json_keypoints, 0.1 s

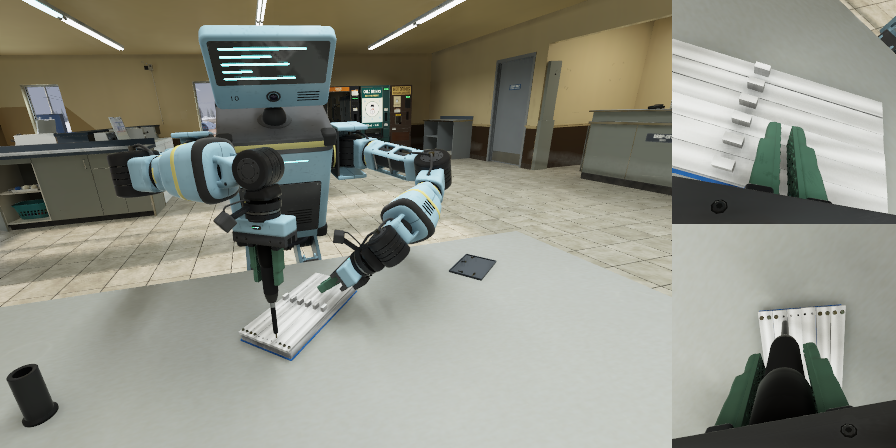R 588 -78 179, 2 -3 -100, -58 -81 1, 34. L 459 56 63, -49 -61 -62, -78 63 -1, 8. Base. Camera 1173 -84 474, -92 23 -32, 25 97 -4
{"right": {"points": [585.4, -74.6, 298.8, 603.8, -56.4, 178.6, 572.3, -100.2, 179.2]}, "left": {"points": [518.0, 129.3, 137.8, 448.5, 64.6, 63.1, 470.1, 47.1, 63.4]}, "base": [0.0, 0.0, 0.000]}

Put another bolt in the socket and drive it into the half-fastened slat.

{"right": {"points": [585.1, -74.4, 297.9, 593.9, -70.0, 177.9, 582.1, -86.4, 178.1]}, "left": {"points": [510.7, 128.7, 134.5, 448.4, 67.0, 52.0, 463.9, 54.3, 52.2]}}
